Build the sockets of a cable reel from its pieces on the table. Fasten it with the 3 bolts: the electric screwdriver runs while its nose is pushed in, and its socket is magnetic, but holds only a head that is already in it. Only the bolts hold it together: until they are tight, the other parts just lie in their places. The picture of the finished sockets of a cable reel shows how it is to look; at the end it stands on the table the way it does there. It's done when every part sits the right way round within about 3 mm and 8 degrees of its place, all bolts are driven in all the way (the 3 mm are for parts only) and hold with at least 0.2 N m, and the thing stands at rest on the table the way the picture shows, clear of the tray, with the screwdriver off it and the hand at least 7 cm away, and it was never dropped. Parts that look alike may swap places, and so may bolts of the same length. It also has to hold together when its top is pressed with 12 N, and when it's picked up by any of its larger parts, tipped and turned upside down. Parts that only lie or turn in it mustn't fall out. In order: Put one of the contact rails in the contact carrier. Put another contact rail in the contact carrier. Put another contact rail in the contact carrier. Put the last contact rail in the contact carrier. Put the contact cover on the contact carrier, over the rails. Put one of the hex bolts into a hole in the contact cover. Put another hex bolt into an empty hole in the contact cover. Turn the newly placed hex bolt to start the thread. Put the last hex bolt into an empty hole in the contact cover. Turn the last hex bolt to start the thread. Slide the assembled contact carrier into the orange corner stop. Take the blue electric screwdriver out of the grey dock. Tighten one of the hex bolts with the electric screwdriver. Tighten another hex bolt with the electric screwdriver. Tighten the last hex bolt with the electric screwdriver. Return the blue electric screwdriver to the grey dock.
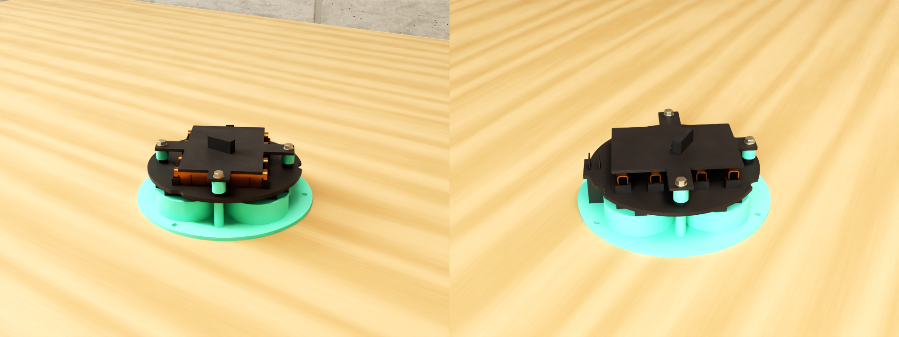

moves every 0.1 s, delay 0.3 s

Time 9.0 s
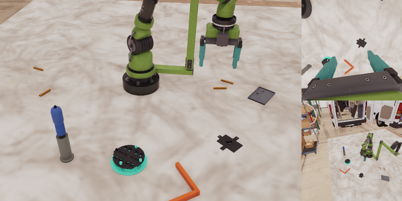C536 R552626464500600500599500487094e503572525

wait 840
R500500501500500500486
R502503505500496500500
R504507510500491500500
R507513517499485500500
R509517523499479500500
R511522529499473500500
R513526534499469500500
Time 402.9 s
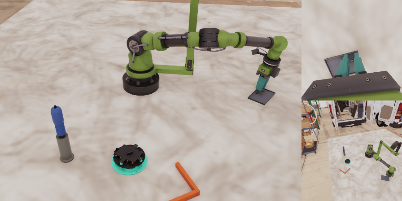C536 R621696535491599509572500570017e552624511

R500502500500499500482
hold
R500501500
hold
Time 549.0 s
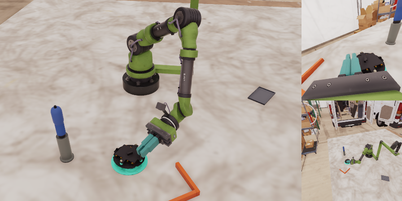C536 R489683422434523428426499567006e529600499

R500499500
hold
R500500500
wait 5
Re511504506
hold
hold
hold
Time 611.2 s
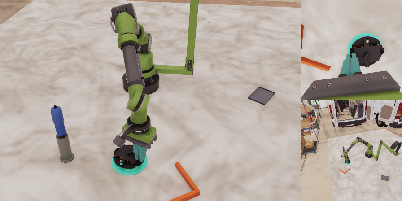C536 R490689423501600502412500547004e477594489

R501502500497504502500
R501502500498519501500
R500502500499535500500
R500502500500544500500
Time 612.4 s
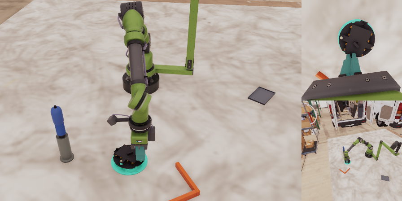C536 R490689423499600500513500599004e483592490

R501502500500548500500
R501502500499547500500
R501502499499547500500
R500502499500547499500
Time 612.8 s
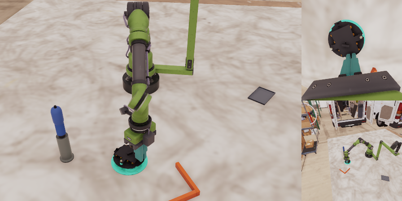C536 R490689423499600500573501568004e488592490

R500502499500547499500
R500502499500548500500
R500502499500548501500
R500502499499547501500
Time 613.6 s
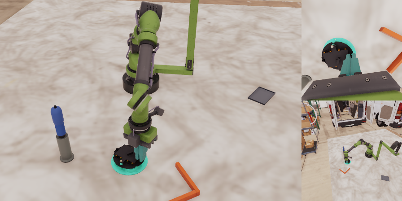C536 R490689423500600501586501448004e497593490

R500502500500547500500
R500502500500548501500
R500502500500548500500
R500502500500547500500
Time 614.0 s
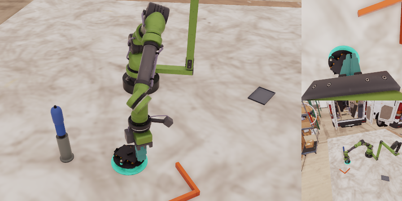C536 R490689423500600500525500403004e502594490

R500502500500547500500
R500502500500548500500
R500502500500548500500
R500502500501547500500
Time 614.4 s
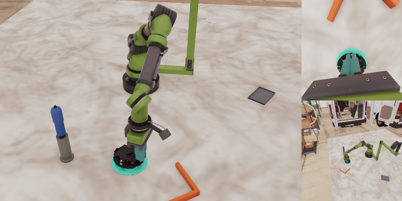C536 R490689423500600500465500406004e508596490

R500502501501547500500
R500502501500548501500
R500502501500547501500
R500502501500537500500
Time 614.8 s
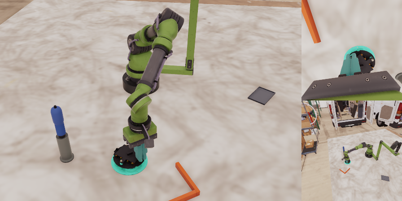C536 R490689423501600500410501457004e514600490

R500501501500525500500
R500501501501514500500
hold
hold
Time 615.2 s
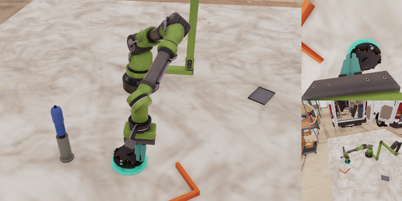C536 R490689423500600499401500515004e519604490

hold
Re494494501
hold
hold
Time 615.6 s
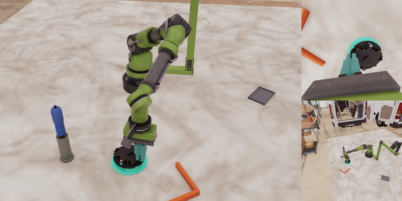C536 R490689423500600500403500523004e520605489

R500501500500500500500
hold
hold
hold
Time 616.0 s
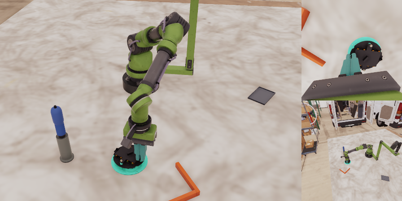C536 R490689423500600500403500523004e518603490

hold
hold
hold
hold
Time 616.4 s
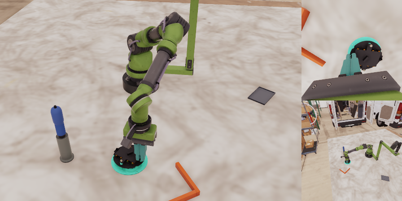C536 R490689423500600500403500523004e518603490

hold
hold
hold
hold
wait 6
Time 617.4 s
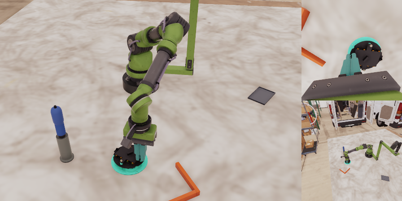C536 R490689423500600500403500523004e518603490

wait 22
R500501500500500500514
R500501500500500500511
hold
hold
R500499500
R500493500
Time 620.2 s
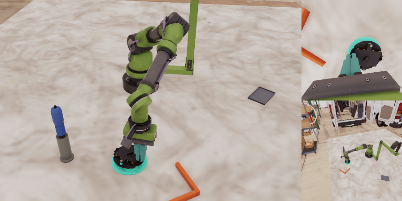C536 R490689423500600500403500523006e518603490

R499488501500497500540
R495488503500488500540
R491491505500478500540
R487494507500469500540
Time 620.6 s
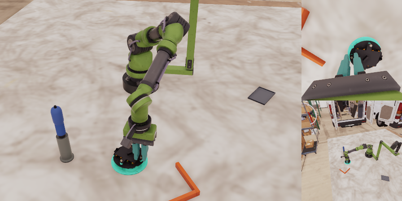C536 R490688423500600500403500523015e518603490

R484497510500462500540
R483498511500459500540
R483498511500458500528
R483498511500459500500
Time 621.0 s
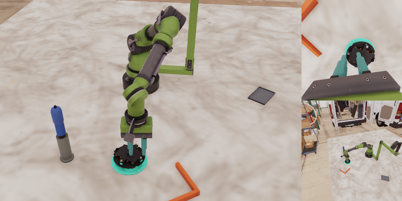C536 R487684425500600500400500500030e514598492

R484499510500462500500
R487504508500469500500
R491509505500477500500
R495512503500488500500
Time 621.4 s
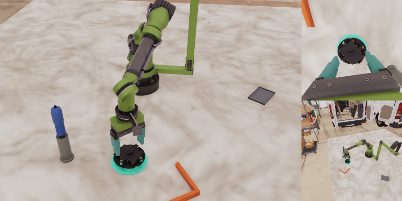C536 R479683430500600500422500438080e506591494

R498512501500496500500
hold
hold
R500500500
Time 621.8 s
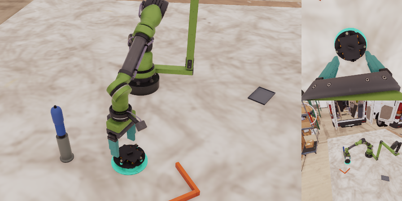C536 R475686432500600500448500415080e501590494

hold
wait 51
R500502500500500500494
R500505501
R500508501
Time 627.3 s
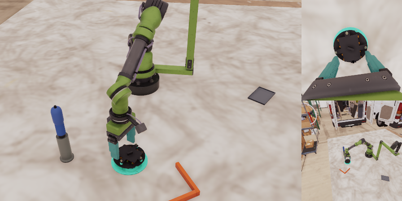C536 R475688432500600500448500415080e501590494

R500508501500500500504
R500507500
R500505500
R500504500
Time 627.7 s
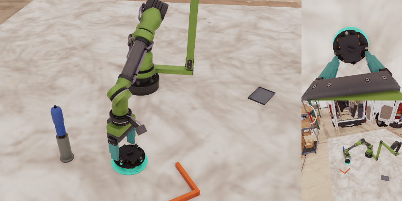C536 R475690433500600500448500415075e501591493

R500504500
R500504500500500500460
R500502500500500500460
R500502500500500500460
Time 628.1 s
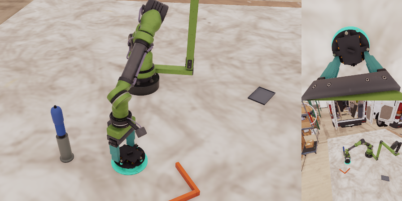C536 R475693433500600500448500415074e501592492

R500502499500500500460
R501502500500500500490
R501502500500499500490
R501502500500499500490
